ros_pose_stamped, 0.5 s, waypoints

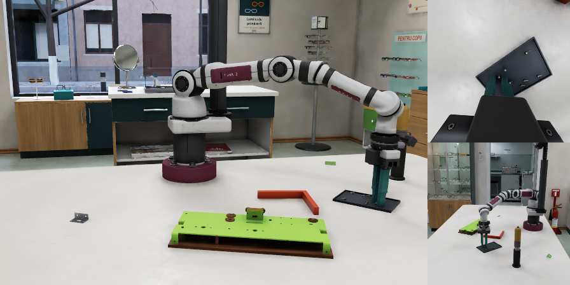R 371 425 15, 0 -2 -100, -100 -2 0, 13. Camera 1318 -231 385, -95 22 -20, 23 97 1
pose: {position: {x: 0.3712, y: 0.4246, z: 0.0151}, orientation: {x: 0.714, y: -0.700, z: 0.006, w: 0.006}}
gripper: {position: 0.0130}

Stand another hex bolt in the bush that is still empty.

pose: {position: {x: 0.3709, y: 0.4230, z: 0.0151}, orientation: {x: 0.714, y: -0.700, z: 0.006, w: 0.006}}
gripper: {position: 0.0000}
